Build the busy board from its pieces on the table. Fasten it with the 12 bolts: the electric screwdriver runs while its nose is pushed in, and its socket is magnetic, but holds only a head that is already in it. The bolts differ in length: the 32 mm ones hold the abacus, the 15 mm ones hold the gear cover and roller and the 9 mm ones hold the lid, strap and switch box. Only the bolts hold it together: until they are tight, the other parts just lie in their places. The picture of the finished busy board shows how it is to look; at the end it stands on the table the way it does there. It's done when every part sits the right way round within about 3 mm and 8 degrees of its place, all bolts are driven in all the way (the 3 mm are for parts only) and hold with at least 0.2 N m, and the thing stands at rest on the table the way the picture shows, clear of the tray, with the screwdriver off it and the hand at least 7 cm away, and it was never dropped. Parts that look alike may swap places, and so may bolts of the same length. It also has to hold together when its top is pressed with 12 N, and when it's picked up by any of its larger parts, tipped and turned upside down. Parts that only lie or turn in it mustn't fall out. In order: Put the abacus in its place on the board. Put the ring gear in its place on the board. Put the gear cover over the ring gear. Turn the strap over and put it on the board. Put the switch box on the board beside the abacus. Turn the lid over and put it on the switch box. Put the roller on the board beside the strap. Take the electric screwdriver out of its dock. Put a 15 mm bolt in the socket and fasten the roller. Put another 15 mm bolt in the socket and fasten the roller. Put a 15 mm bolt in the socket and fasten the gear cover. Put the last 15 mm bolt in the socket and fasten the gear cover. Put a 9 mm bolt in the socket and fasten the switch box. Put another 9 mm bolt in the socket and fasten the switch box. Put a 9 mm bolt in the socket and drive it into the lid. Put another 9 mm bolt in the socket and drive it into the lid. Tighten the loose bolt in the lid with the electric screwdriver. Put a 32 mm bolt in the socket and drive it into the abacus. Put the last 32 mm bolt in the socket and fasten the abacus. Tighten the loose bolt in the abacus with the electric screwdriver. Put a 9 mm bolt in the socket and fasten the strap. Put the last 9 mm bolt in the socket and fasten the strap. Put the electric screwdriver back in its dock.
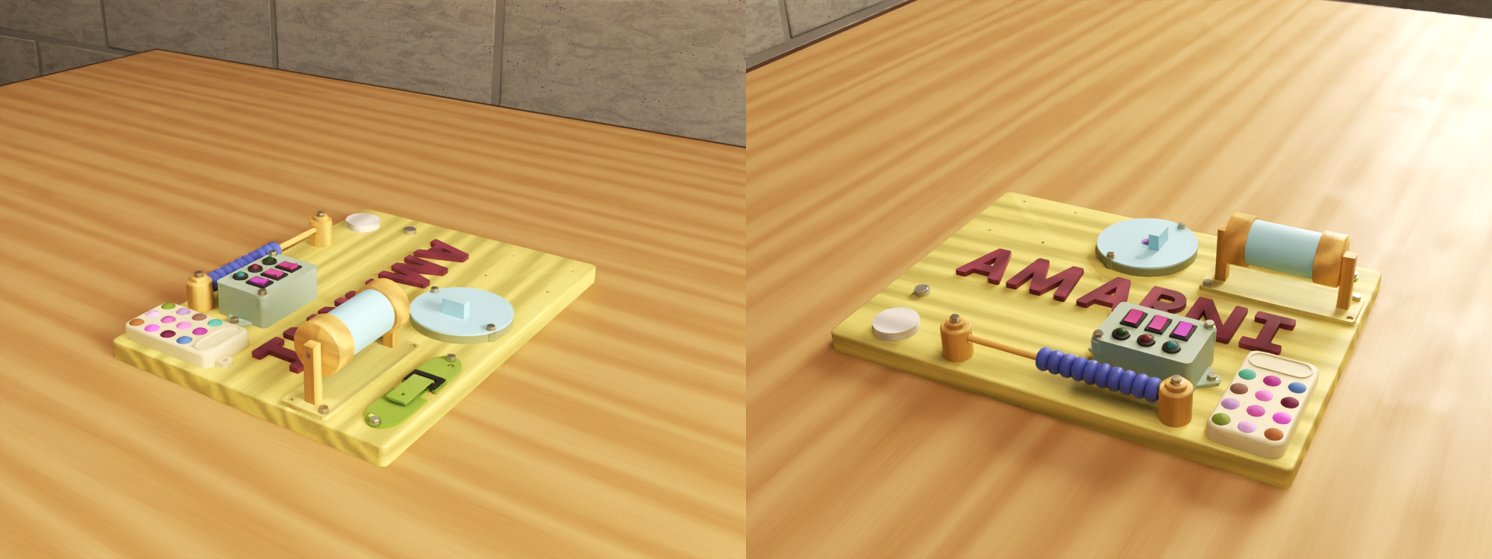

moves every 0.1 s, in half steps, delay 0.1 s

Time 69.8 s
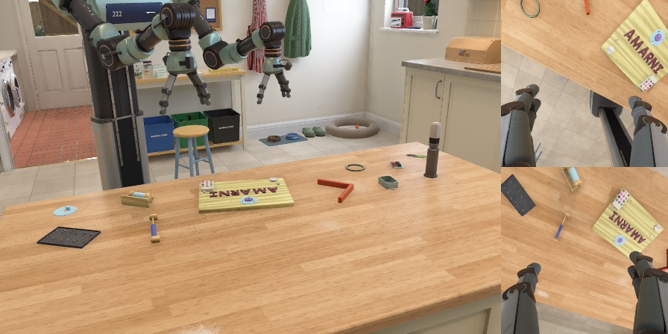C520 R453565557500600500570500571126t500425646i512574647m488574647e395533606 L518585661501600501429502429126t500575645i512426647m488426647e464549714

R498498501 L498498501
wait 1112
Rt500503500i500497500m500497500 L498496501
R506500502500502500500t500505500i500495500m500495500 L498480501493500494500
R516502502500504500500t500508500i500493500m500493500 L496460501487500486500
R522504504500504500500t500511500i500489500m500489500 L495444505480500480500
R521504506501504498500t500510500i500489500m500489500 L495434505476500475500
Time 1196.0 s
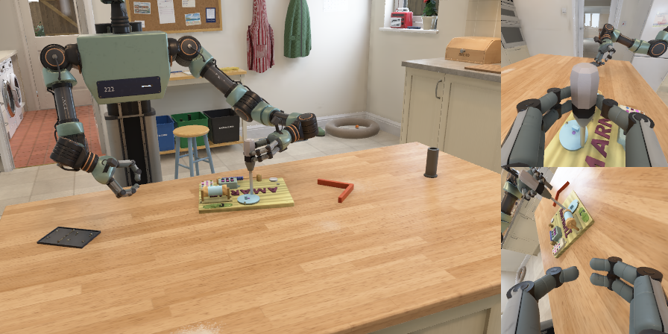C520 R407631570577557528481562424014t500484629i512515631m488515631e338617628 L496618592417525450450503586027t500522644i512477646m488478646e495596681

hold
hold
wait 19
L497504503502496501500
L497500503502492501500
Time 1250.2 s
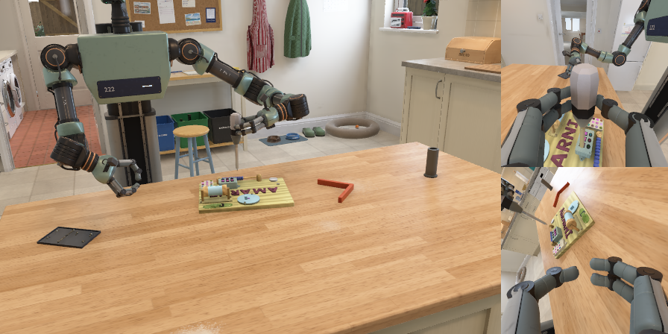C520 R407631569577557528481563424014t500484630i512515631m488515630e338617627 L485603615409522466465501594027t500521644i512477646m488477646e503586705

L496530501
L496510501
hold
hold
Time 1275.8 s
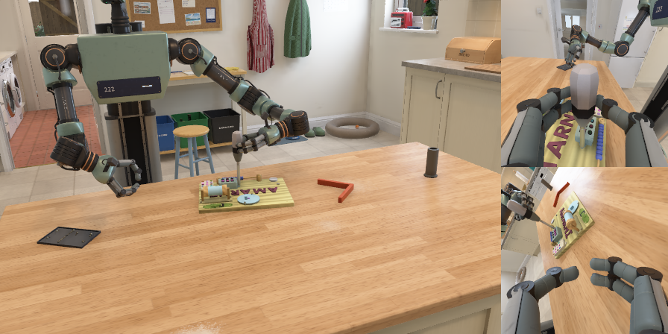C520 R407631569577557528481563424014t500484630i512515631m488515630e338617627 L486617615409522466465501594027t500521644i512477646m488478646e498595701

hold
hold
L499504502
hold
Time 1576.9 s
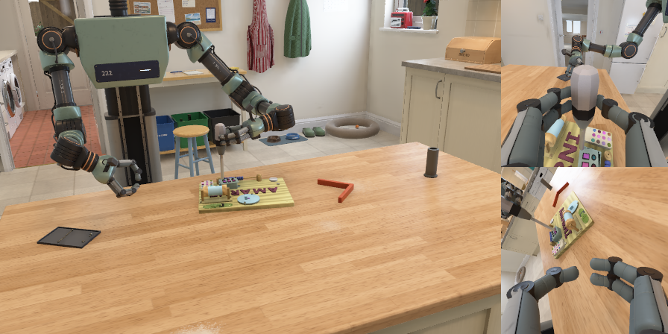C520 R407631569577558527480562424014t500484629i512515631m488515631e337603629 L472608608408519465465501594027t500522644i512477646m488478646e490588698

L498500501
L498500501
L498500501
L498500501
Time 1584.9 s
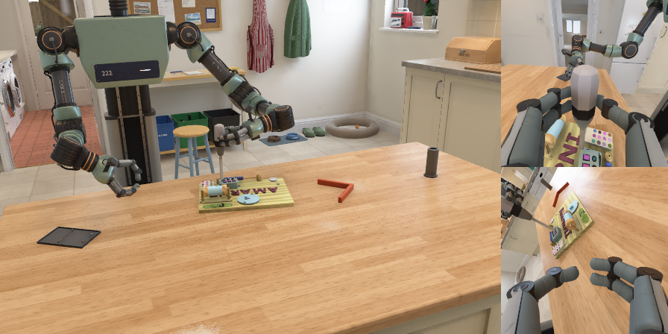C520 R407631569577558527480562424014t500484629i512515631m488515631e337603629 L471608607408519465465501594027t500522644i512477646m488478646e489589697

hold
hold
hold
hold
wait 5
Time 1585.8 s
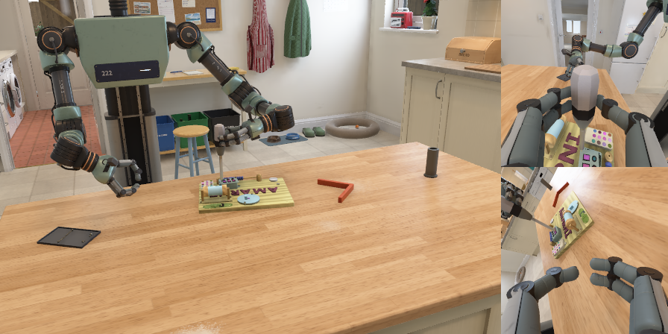C520 R407631569577558527480562424014t500484629i512515631m488515631e337603629 L471608607408519465465501594027t500522644i512477646m488478646e489589697

hold
hold
hold
hold
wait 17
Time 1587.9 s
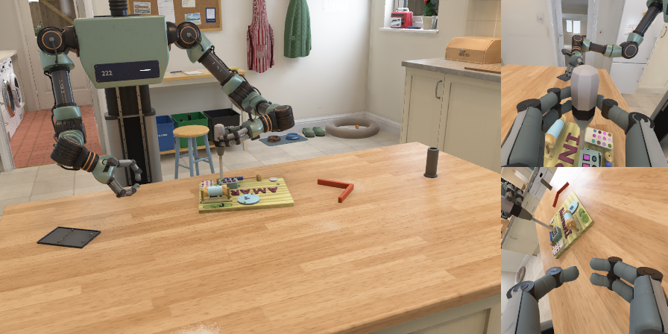C520 R407631569577558527480562424014t500484629i512515631m488515631e337603629 L471608607408519465465501594027t500522644i512477646m488478646e489589697

hold
hold
hold
hold
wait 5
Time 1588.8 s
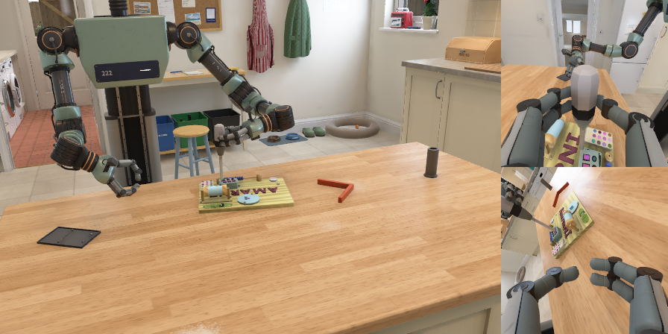C520 R407631569577558527480562424014t500484629i512515631m488515631e337603629 L471608607408519465465501594027t500522644i512477646m488478646e489589697

hold
hold
hold
hold
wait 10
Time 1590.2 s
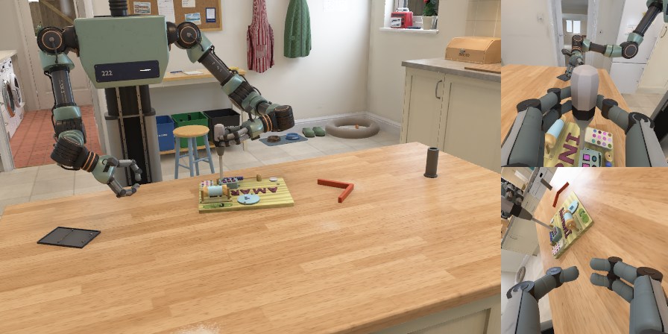C520 R407631569577558527480562424014t500484629i512515631m488515631e337603629 L471608607408519465465501594027t500522644i512477646m488478646e489589697

hold
L497498503
L497500503
L498500501
L498500501
L498500501
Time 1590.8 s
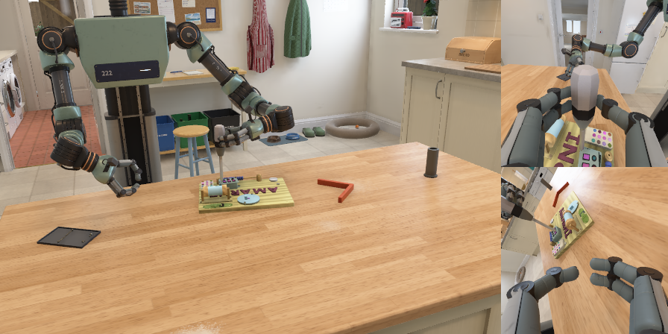C520 R407631569577558527480562424014t500484629i512515631m488515631e337603629 L471609607408519465465501594027t500522644i512477646m488478646e489589697

L498500501
L498500501
L498500501
L498500501
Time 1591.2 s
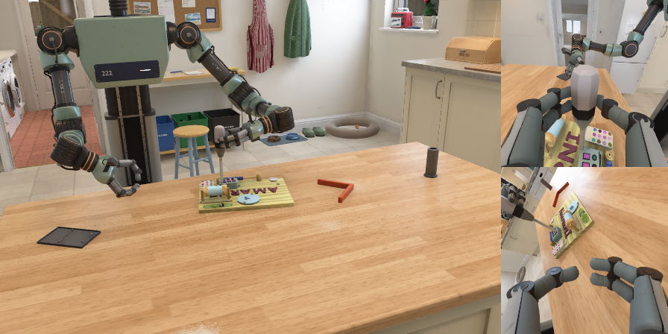C520 R407631569577558527480562424014t500484629i512515631m488515631e337603629 L471610607408519465465501594027t500522644i512477646m488478646e489589697

hold
L498498501
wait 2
L495496503
L495496505
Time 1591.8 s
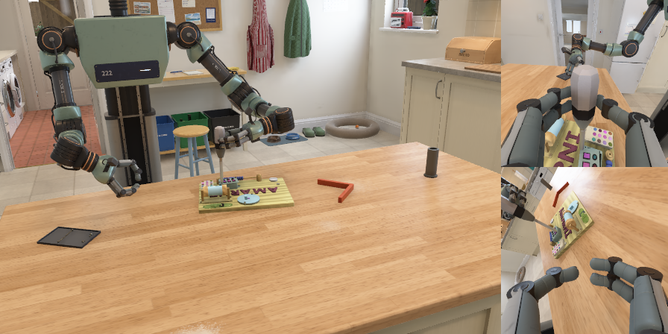C520 R407631569577558527480562424014t500484629i512515631m488515631e337603629 L471610607408519465465501594027t500522644i512477646m488478646e488590697

L495498505
L495498505
L495496505
L495496505
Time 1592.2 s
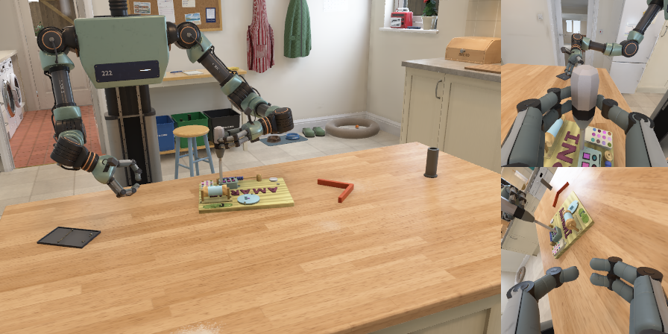C520 R407631569577558527480562424014t500484629i512515631m488515631e337603629 L471610608408519465465501594027t500522644i512477646m488478646e488590697

L495496505
L495496505
hold
L495496505
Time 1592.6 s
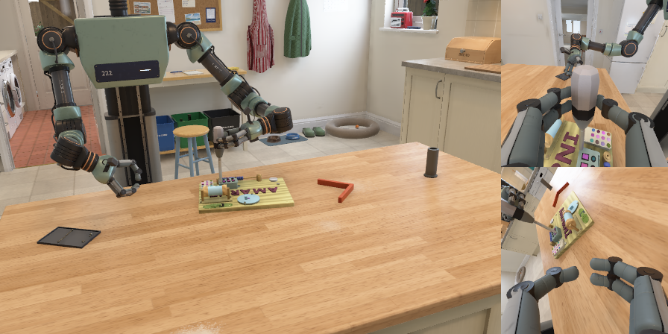C520 R407631569577558527480562424014t500484629i512515631m488515631e337603629 L470610608408519465465501594027t500522644i512477646m488478646e488590698

L495496505
hold
L497496503
hold
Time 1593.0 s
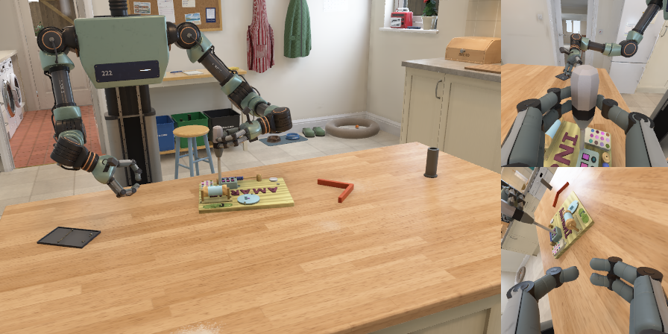C520 R407631569577558527480562424014t500484629i512515631m488515631e337603629 L469610609408519465465501594027t500522644i512477646m488478646e488589699

hold
hold
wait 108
L496498501
hold
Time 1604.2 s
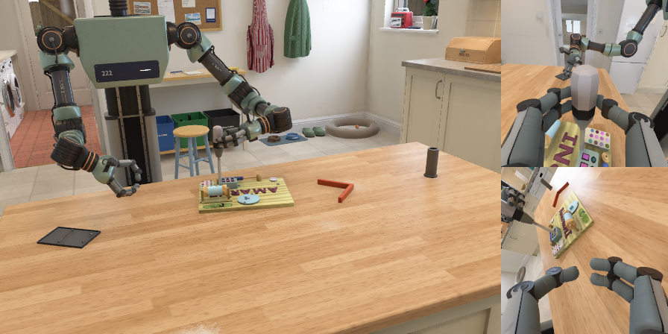C520 R407631569577558527480562424014t500484629i512515631m488515631e337603629 L469610609408519465465501594027t500522644i512477646m488478646e488589699

L498498501
L498500501
L498500501
L498500501
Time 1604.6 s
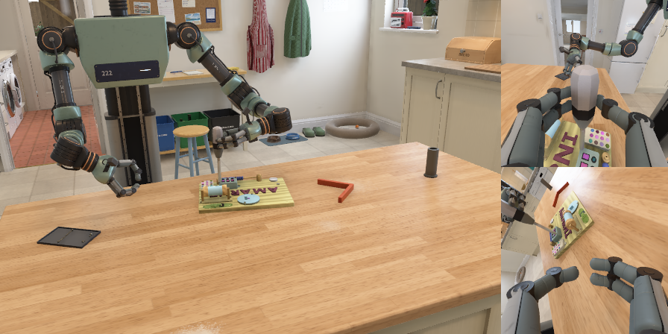C520 R407631569577558527480562424014t500484629i512515631m488515631e337603629 L469611609408519465465501594027t500522644i512477646m488478646e488590699

L498500501
L497502503
L498496501
hold
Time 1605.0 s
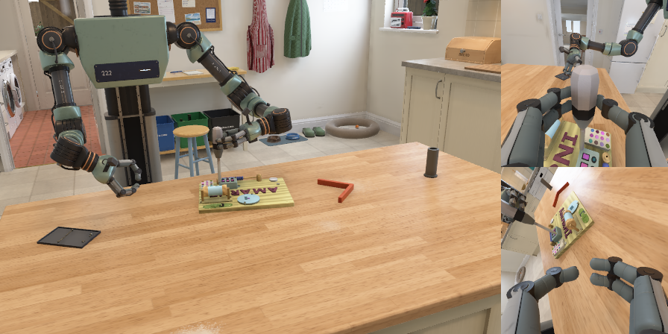C520 R407631569577558527480562424014t500484629i512515631m488515631e337603629 L469611609408519465465501594027t500522644i512477646m488478646e488590699

hold
hold
hold
hold
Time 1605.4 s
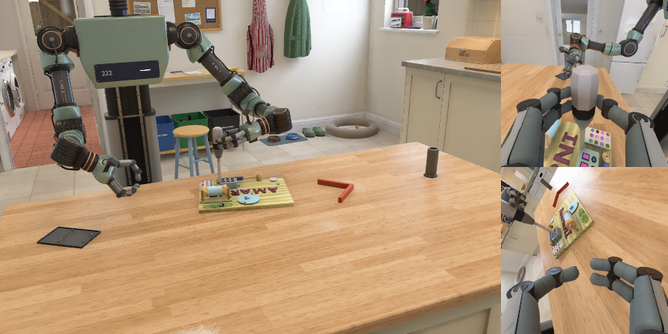C520 R407631569577558527480562424014t500484629i512515631m488515631e337603629 L469611609408519465465501594027t500522644i512477646m488478646e488590699

hold
hold
hold
hold
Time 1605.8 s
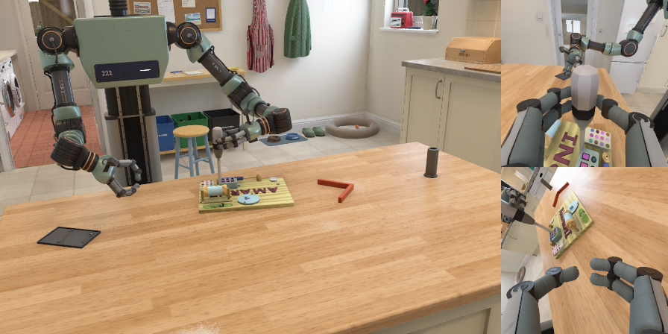C520 R407631569577558527480562424014t500484629i512515631m488515631e337603629 L469611609408519465465501594027t500522644i512477646m488478646e488590699

L498492501
L498490501
hold
hold
